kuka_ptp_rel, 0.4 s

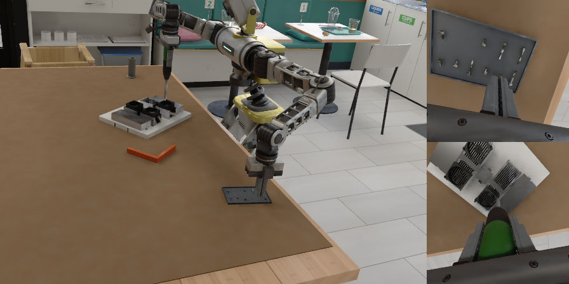R joints 106 31 -82 114 -71 99 -94, 346 -76 247, 1 0 -100, 0 -100 0, 37. L joints 83 105 -102 85 -87 72 -119, 242 629 31, 0 0 -100, -99 15 0, 2. Torso joints 332. Base. Camera 946 1704 818, -39 -81 -44, -92 38 11

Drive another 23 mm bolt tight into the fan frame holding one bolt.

R: PTP_REL {A1 0.27, A2 -0.24, A3 0.24, A4 -0.22, A5 0.34, A6 0.24, A7 0.14}
R: GRIP(0.1)
L: PTP_REL {A1 0.02, A2 0.00, A3 0.08, A4 -0.06, A5 0.02, A6 0.09, A7 -0.07}
L: GRIP(4.9)
